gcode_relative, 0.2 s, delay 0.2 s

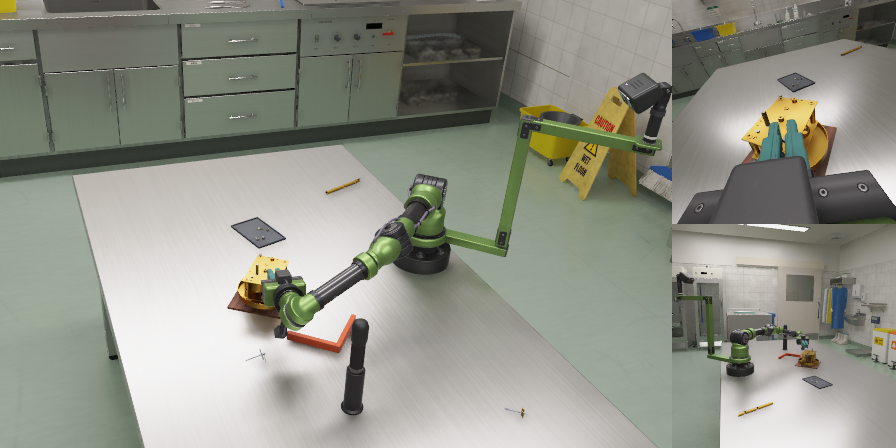R 421 -260 116, -77 -61 -20, -62 79 0, 9. Camera 1715 333 1079, -82 -28 -50, -36 93 7

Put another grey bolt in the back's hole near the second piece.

G91 G1 X-0.8 Y-1.9 Z-1.0 A0.0 B0.0 C0.0 S7.4
